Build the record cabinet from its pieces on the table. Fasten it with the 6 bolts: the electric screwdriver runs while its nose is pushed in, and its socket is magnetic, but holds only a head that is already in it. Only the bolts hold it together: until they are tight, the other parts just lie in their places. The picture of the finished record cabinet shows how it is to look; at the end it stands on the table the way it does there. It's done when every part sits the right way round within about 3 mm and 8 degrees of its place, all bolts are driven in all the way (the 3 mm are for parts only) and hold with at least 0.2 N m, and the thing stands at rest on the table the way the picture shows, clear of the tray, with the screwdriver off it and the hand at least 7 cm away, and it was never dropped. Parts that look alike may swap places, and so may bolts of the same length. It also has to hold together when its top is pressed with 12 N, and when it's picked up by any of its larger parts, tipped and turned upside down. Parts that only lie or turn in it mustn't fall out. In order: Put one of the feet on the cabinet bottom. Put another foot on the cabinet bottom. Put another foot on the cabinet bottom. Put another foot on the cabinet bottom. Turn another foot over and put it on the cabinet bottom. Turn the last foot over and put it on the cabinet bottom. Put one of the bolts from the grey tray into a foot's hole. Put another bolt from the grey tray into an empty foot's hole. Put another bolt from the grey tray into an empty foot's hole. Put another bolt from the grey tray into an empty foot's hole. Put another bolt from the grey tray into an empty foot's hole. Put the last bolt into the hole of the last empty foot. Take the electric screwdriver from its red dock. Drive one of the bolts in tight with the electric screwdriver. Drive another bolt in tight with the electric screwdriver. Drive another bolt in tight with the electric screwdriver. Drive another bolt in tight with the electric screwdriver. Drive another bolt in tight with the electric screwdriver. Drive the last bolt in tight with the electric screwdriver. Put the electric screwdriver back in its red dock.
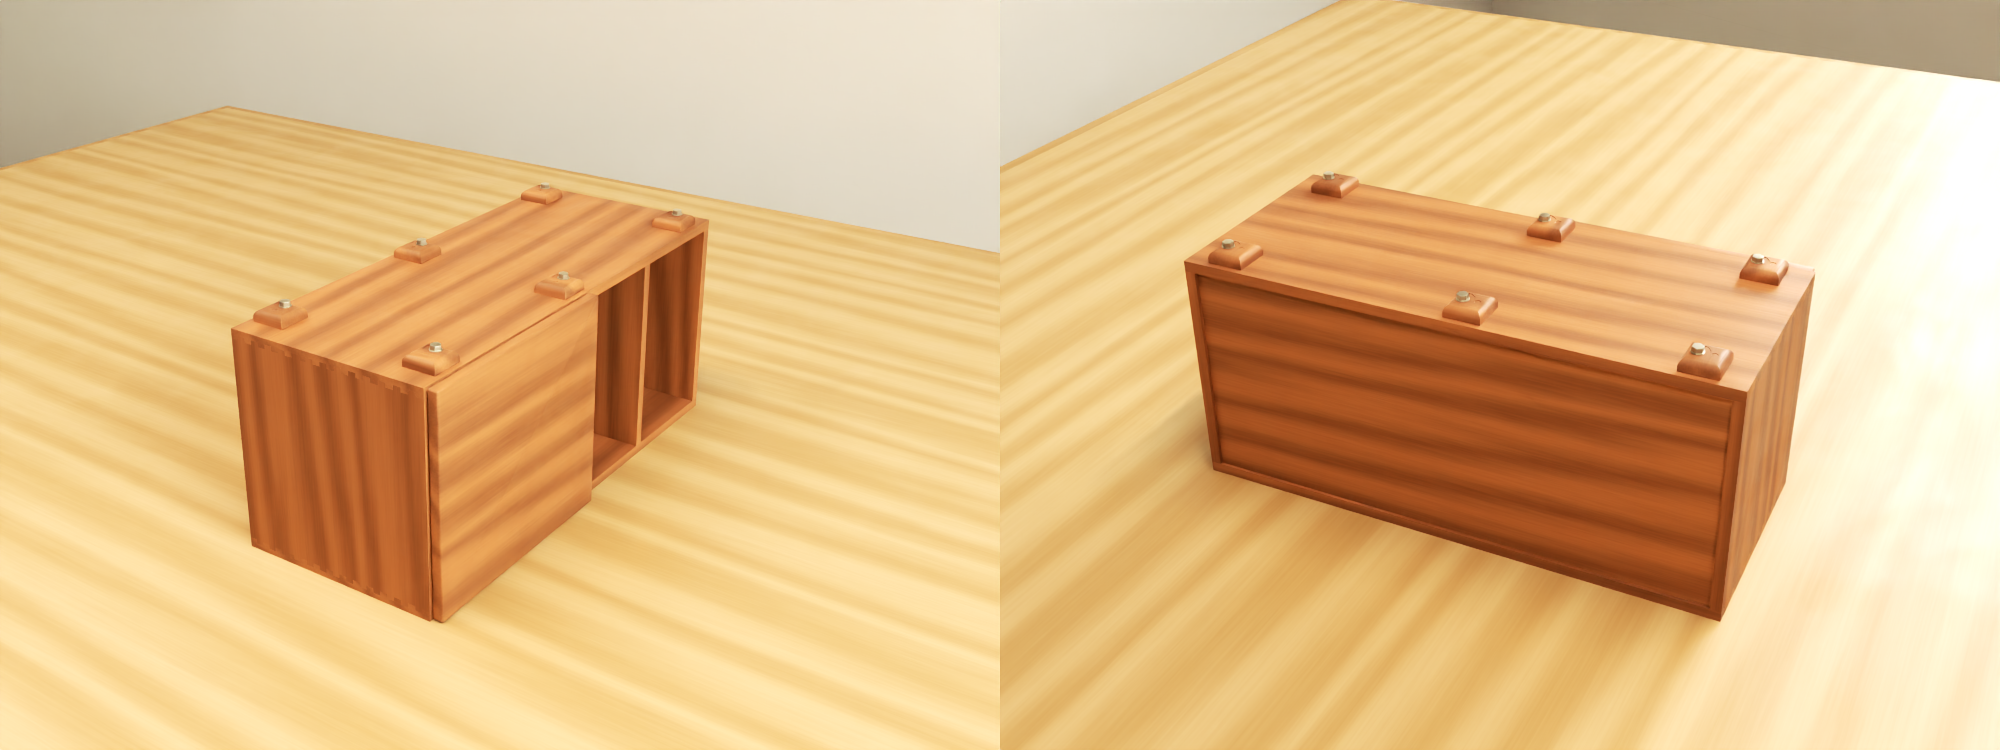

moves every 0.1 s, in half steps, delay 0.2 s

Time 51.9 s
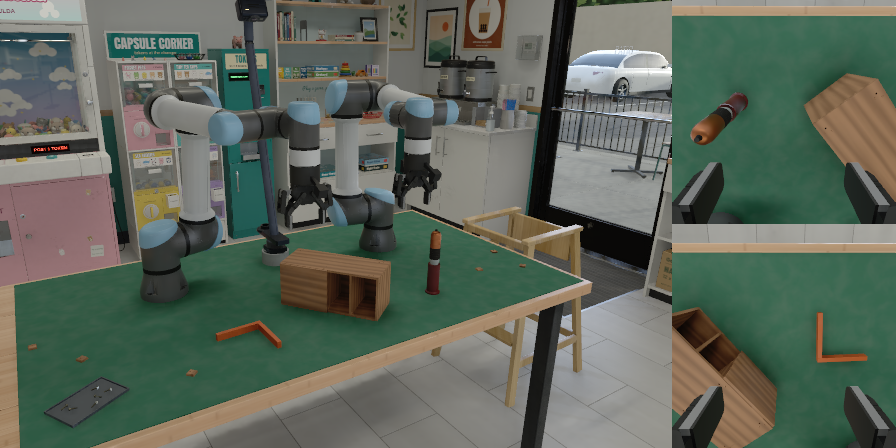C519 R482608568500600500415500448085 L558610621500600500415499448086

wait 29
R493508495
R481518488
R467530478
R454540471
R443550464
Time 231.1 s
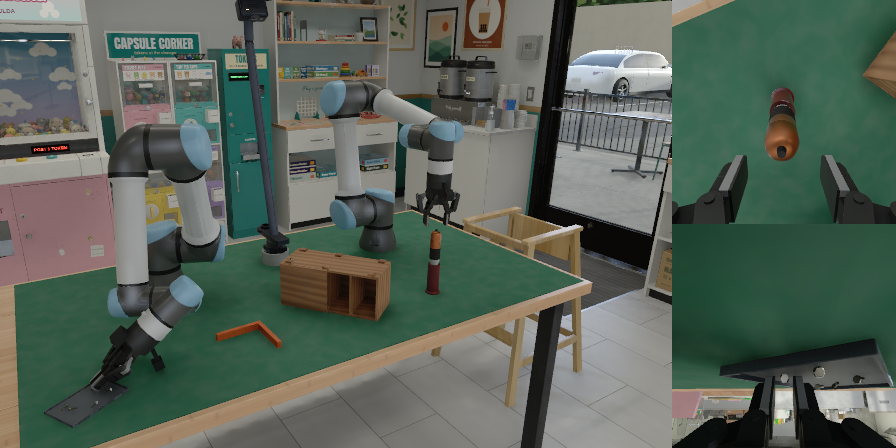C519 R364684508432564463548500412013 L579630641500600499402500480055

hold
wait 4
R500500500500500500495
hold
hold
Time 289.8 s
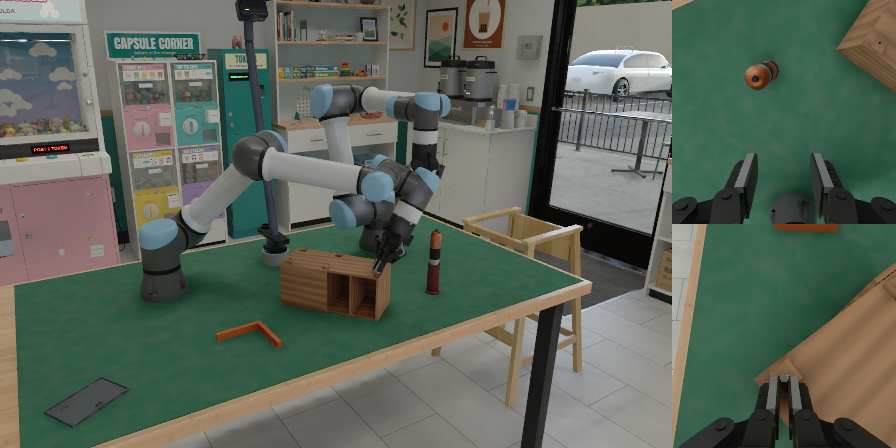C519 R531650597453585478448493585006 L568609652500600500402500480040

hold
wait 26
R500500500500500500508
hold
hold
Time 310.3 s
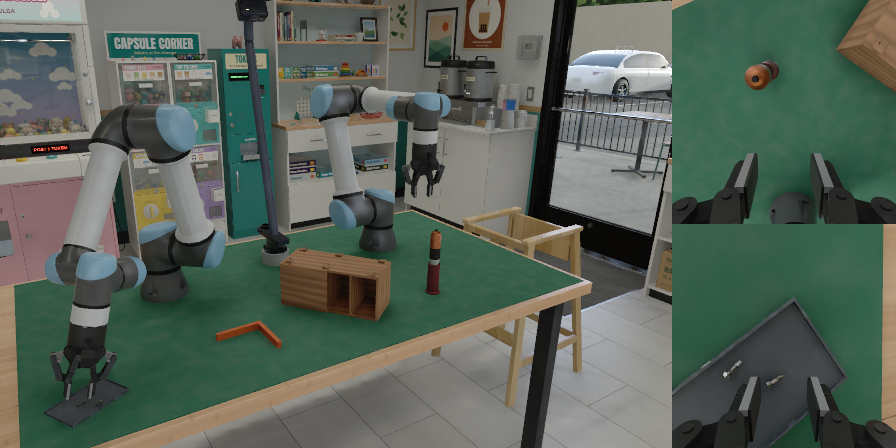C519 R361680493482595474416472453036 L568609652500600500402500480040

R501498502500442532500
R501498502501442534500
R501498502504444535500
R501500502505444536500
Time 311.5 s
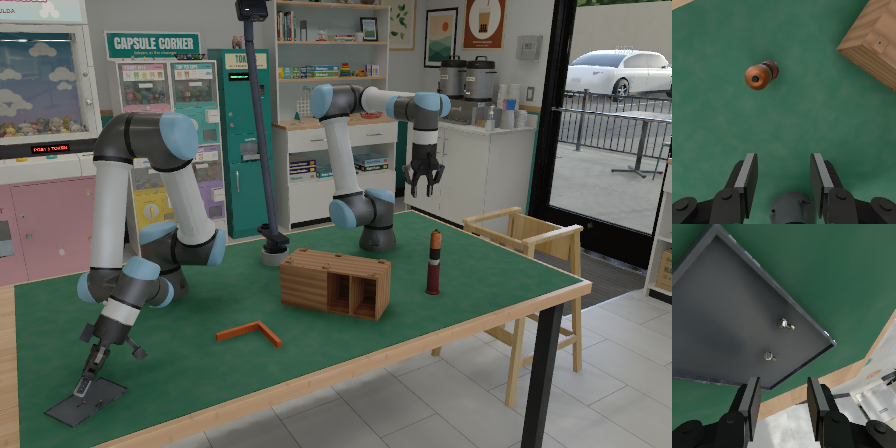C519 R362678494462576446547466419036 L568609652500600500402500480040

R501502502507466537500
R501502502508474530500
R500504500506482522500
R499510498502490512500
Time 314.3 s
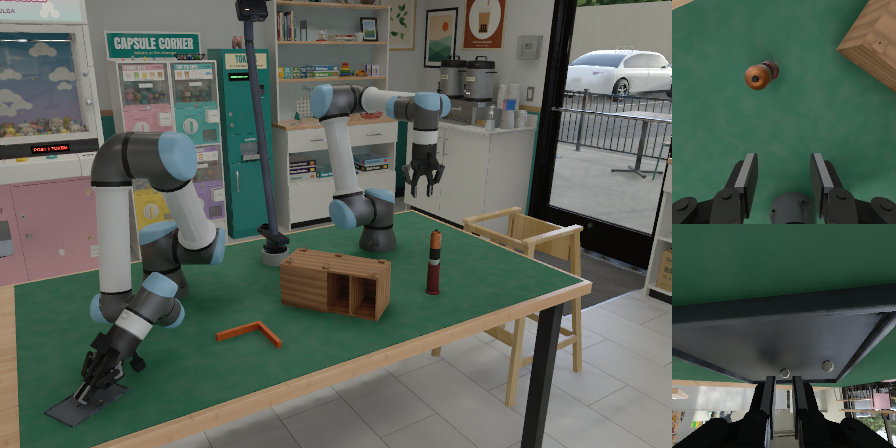C519 R362683494453564439579500439013 L568609652500600500402500480040

hold
R500504500
R500506500
R500500500
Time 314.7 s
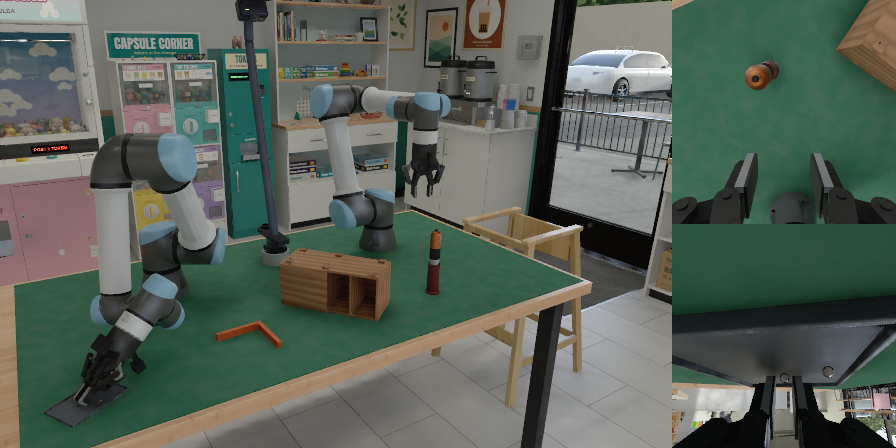C519 R362684494453564439579500439013 L568609652500600500402500480040

hold
hold
hold
hold
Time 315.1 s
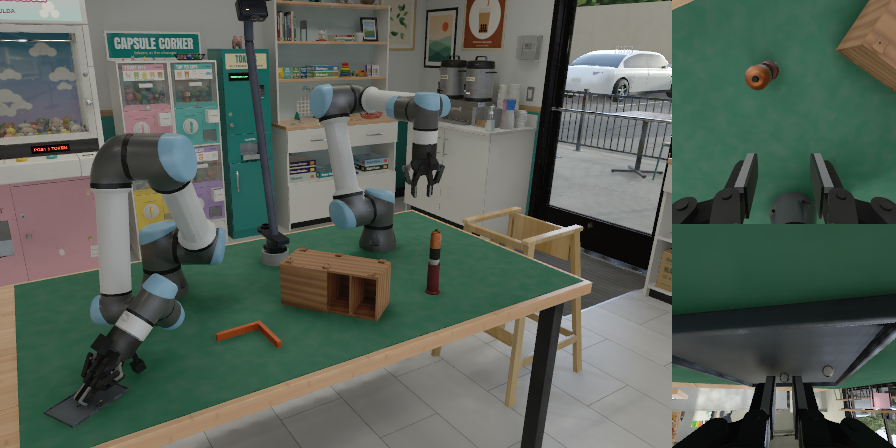C519 R362684494453564439579500439013 L568609652500600500402500480040

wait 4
R500500500500500500497
hold
hold
hold
R500500500500500500496
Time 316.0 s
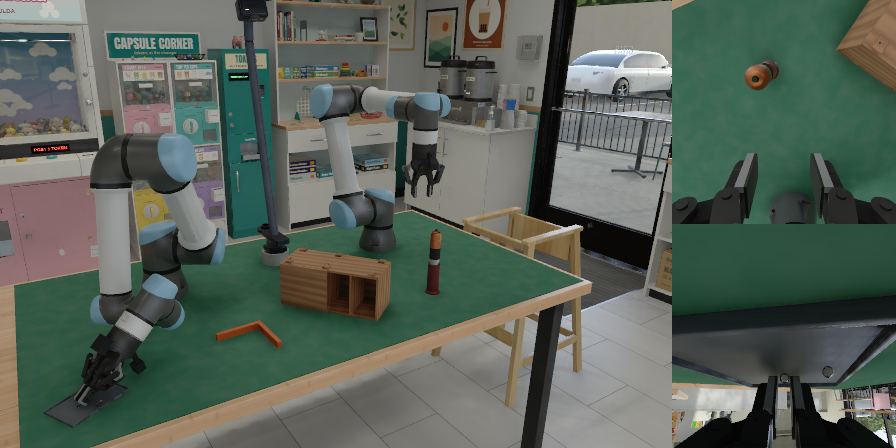C519 R362684494453564439579500439009 L568609652500600500402500480040

hold
hold
hold
R500500500500500500497
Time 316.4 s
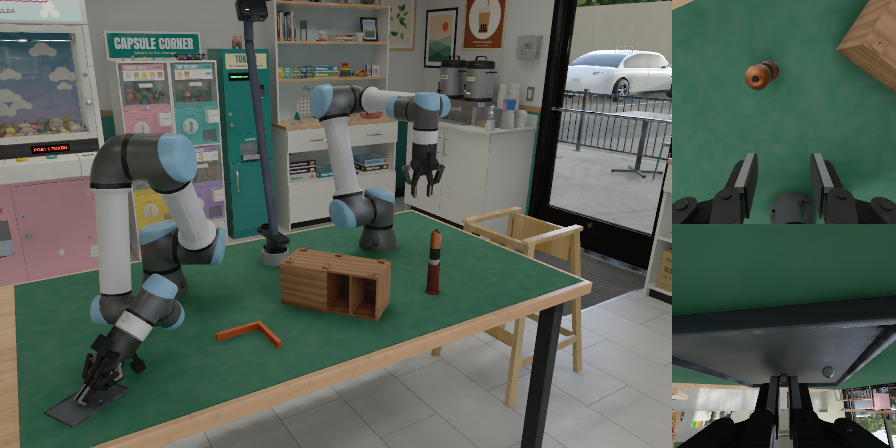C519 R362684494453564439579500439006 L568609652500600500402500480040

R500500500500500500504
hold
hold
hold
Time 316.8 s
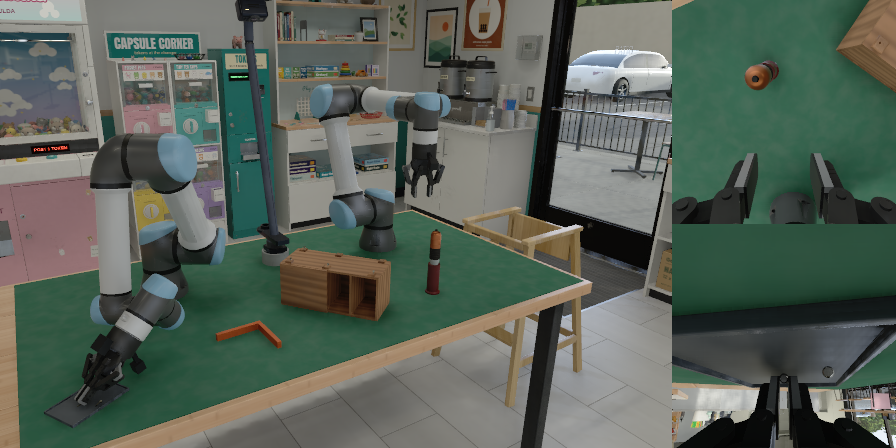C519 R362684494453564439579500439006 L568609652500600500402500480040

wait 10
R500492500
R500478500
R501460502500504496500
R505446504499510487500
R513436511500514479500
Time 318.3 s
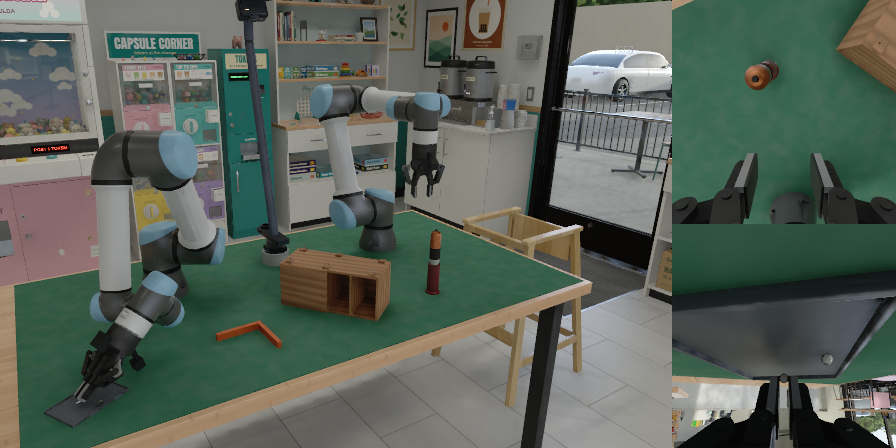C519 R362681494453564439579500439006 L568609652500600500402500480040

R524430521501518474500
R531428531499522470500
R537430537499524470500
R541434544500524472500
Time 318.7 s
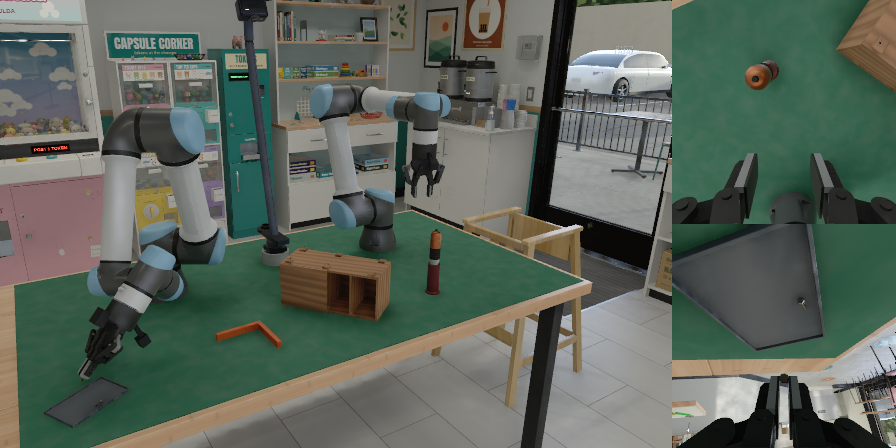C519 R366667497457571444570487430006 L568609652500600500402500480040

R545434546500526472500
R548440549500526472500
R551444549499528473500
R556450553500528475500
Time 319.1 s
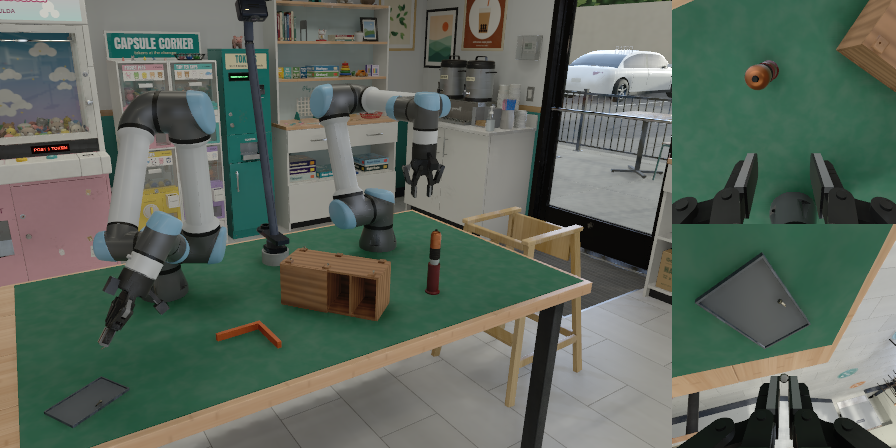C519 R375653507463578450552473419006 L568609652500600500402500480040

R560456558500530475500
R561462559500530475500
R562464561498530476500
R565470562499530478500
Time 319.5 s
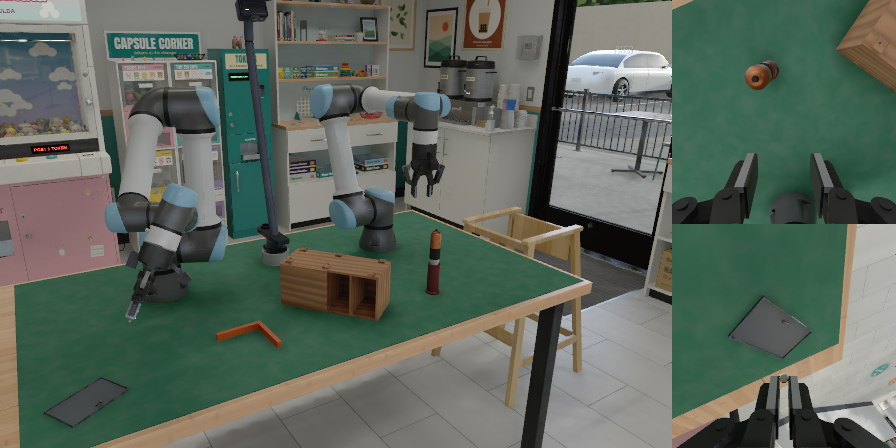C519 R387642519468584456527463411006 L568609652500600500402500480040

R567478565500530479500
R567484565498532480500
R569488564495532480500
R569490564496532481500
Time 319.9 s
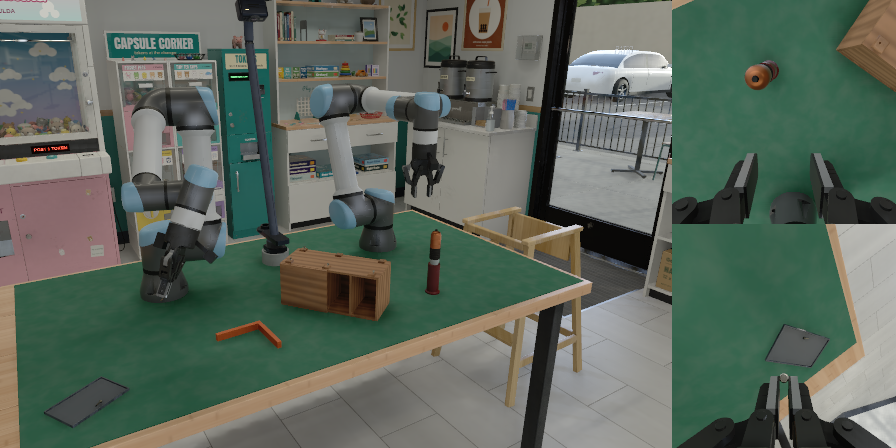C519 R401636533472587460500459409006 L568609652500600500402500480040

R570494566498532480500
R571496568496532481500
R572496567495534482500
R572498565495534482500
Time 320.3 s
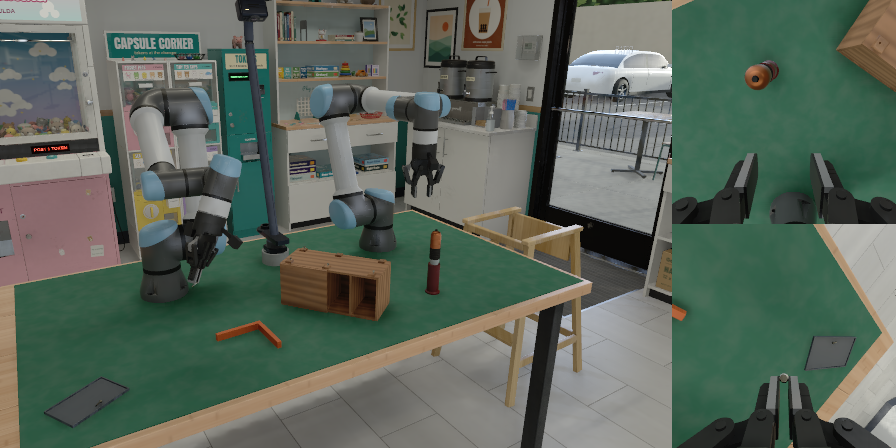C519 R416634547475590463472457414006 L568609652500600500402500480040

R570500566496534484500
R570502566496532484500
R571502568496532484500
R571500568493534483500
